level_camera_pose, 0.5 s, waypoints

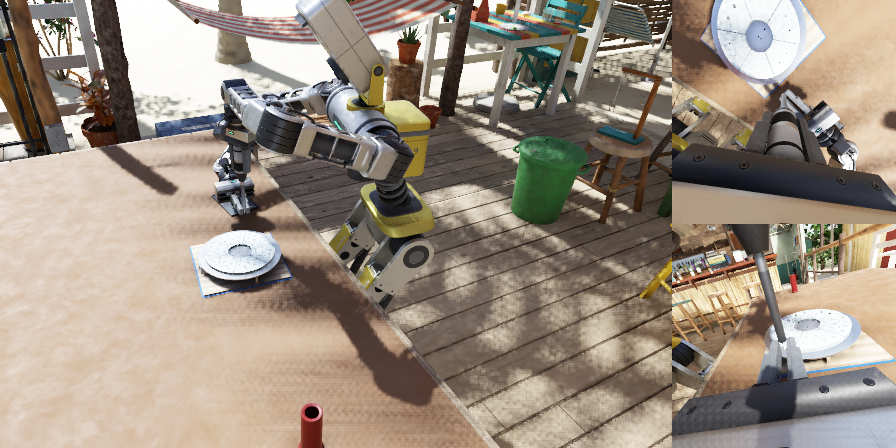R -237 792 1249, 41 12 -91, -91 0 -41, 9. L -234 649 1240, 0 100 0, -81 0 59, 33. Base. Camera 873, 2 55 83, 100 -4 0
R441698562541512409409500459009 L442662560500600500419500559033 B500500500

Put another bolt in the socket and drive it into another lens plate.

R440699565540514410409503460009 L442662559500600500419500558023
